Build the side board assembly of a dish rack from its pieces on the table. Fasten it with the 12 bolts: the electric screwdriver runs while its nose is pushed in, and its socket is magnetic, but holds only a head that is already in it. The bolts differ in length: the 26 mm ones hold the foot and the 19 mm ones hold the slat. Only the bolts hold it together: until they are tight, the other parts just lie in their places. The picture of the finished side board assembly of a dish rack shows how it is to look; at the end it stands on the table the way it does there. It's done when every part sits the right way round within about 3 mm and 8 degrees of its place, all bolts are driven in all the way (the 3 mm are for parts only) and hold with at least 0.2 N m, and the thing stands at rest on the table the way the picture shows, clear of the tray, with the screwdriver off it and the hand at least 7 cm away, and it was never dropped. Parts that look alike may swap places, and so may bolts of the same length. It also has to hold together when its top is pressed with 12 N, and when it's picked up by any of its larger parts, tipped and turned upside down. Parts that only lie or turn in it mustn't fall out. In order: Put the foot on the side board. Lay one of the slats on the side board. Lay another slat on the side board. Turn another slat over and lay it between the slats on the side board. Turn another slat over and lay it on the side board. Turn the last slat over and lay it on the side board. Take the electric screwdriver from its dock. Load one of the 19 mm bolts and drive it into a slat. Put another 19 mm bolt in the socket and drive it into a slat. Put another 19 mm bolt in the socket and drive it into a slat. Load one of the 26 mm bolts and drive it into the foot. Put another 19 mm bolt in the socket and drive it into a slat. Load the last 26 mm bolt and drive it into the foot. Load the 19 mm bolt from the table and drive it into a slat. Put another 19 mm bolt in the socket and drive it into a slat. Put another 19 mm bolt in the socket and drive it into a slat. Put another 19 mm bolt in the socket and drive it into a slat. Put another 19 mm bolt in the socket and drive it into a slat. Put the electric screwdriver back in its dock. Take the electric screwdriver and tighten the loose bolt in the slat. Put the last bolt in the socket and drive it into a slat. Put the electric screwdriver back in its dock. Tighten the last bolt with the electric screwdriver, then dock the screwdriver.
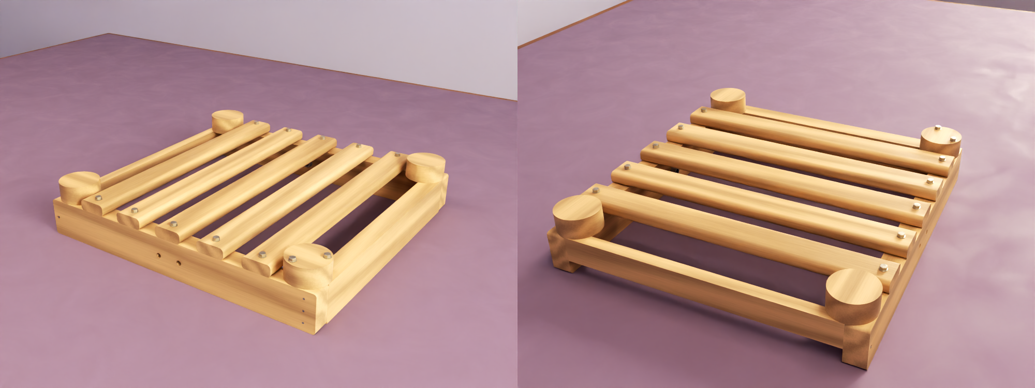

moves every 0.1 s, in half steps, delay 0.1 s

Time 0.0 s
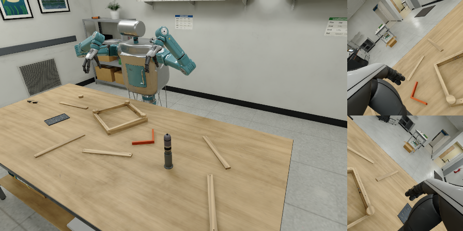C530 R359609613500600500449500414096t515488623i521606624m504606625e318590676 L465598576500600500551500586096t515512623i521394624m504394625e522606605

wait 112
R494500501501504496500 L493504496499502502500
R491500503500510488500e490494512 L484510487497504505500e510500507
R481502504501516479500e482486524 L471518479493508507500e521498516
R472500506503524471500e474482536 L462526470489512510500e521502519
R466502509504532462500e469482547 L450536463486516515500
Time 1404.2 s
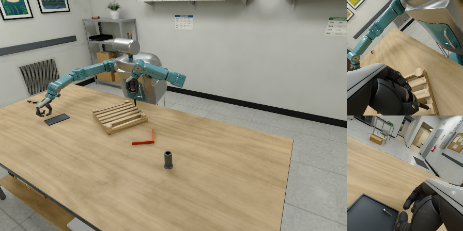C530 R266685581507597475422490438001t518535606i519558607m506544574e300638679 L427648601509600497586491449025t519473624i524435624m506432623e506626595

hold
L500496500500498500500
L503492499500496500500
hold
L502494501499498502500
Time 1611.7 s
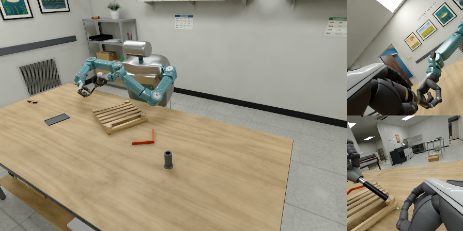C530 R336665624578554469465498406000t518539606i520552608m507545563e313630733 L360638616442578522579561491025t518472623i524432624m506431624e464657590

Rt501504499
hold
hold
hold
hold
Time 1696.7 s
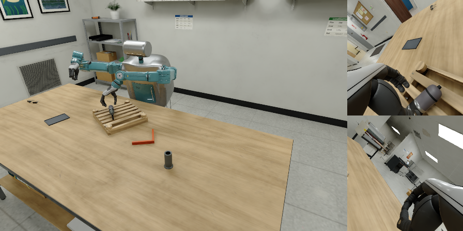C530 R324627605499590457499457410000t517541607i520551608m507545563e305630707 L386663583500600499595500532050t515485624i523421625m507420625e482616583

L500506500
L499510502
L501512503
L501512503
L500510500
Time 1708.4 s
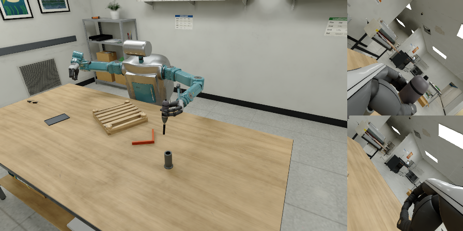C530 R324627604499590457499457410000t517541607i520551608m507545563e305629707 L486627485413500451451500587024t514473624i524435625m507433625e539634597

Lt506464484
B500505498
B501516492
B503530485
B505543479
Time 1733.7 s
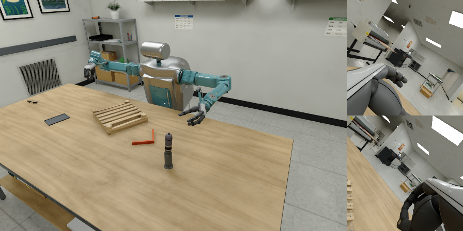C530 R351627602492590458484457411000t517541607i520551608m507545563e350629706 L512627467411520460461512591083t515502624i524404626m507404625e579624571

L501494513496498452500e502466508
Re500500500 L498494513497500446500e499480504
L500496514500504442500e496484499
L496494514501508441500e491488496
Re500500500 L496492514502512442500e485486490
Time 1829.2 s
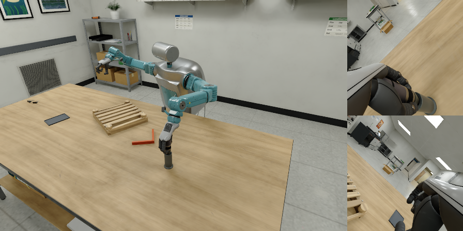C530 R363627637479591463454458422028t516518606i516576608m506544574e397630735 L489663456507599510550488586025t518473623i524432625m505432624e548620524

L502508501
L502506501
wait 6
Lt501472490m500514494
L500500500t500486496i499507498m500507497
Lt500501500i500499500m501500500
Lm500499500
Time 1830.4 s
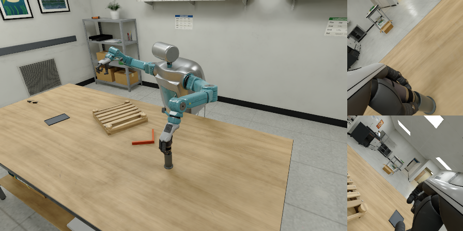C530 R363627637479591463454458422028t516518606i516576608m506544574e397630735 L490664456507599510550488586026t518473623i524432625m505432624e548621524

Lt500501500i500499500m500499500
Lt500501500i500498500m500498500
Lt500502500i500497500m500497500
Lt499511500i500490500m501490500
Lt498519500i500485501m501485501
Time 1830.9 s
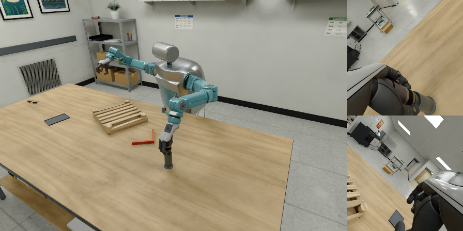C530 R363627637479591463454458422028t516518606i516576608m506544574e397630735 L490664456507599510550488586034t518477624i524428625m505427624e548621524

Lt497525499i499482500m501482500
L500502500t498516500i499489500m501488501
Lt499505500m501495500
Lt500498501
Lt500500501i500496500m500497500
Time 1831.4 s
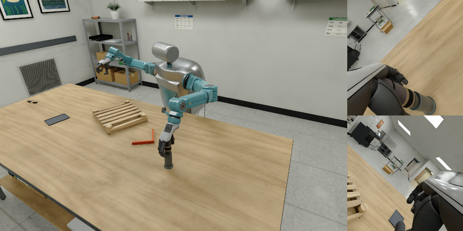C530 R363627637479591463454458422028t516518606i516576608m506544574e397630735 L490664456507599510550488586076t515500624i524409625m507409625e548621524

hold
hold
hold
hold
Lt500500499
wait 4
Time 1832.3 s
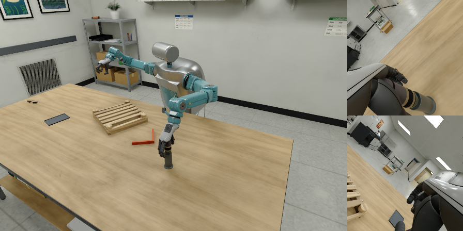C530 R363627637479591463454458422028t516518606i516576608m506544574e397630735 L490664456507599510550488586080t515501624i524406625m506406625e548621524

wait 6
Lt501500501i500499500
Lt519489502i501490498m500495500
Lt547463494i502474491m500481499
Lt555437476i502463482m499460492
Lt533421457i502467479m498453481
Lt494428455i501480483m498464479
Lt479453469
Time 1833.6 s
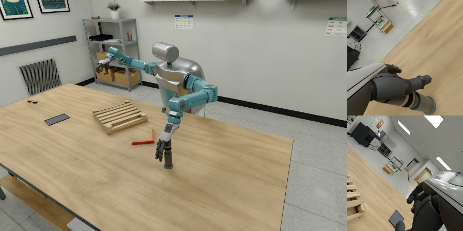C530 R363627637479591463454458422028t516518606i516576608m506544574e397630735 L490664456507599510550488586060t577442603i526368609m506366618e548621524

Lt477477487i500494493m499493493
Lt484491497
hold
Lt491498502
Lt495499501
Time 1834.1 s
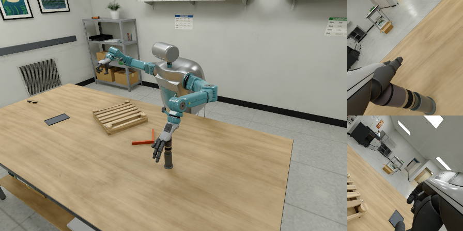C530 R363627637479591463454458422028t516518606i516576608m506544574e397630735 L489664456507599510551488585027t553394574i527357597m504347602e548621524

Lt499500501
L501498498
L501488498t501501500
L501470498t502501500
L501450498
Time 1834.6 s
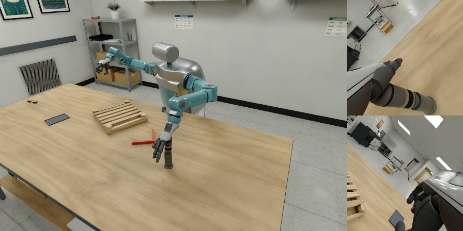C530 R363627637479591463454458422028t516518606i516576608m506544574e397630735 L490663456507599510550488586028t551395575i527357597m504347602e548620524

L501434498t504501500
L501426498
L501416498
L502410501t501500499
L501424503t501500499
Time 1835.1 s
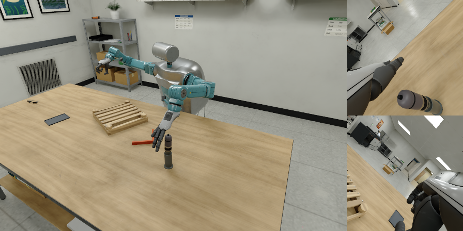C530 R363627637479591463454458422028t516518606i516576608m506544574e397630735 L490645456507599510550488586029t555396575i527357597m504347602e543614525

L499448502
R500500500 L498474499
hold
hold
Lt499500500
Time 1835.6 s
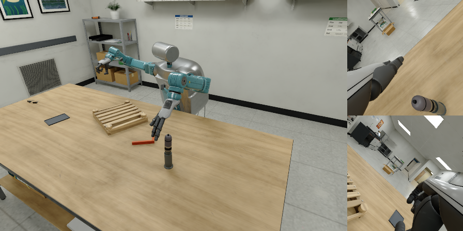C530 R363627637479591463454458422028t516518606i516576608m506544574e397630735 L490633456507599510550488586029t556396574i527357597m504347602e537609526

hold
hold
hold
hold
hold
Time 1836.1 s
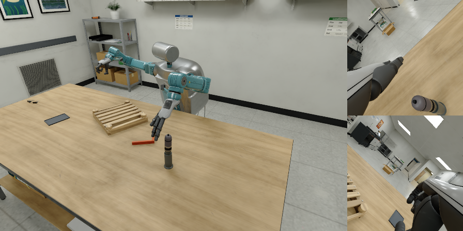C530 R363627637479591463454458422028t516518606i516576608m506544574e397630735 L490633456507599510550488586029t555396574i527357597m504347602e537609526

hold
hold
hold
hold
hold
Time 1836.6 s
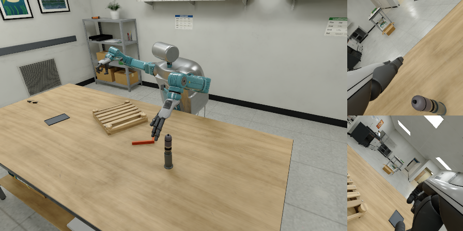C530 R363627637479591463454458422028t516518606i516576608m506544574e397630735 L490633456507599510550488586029t555396574i527357597m504347602e537609526

done
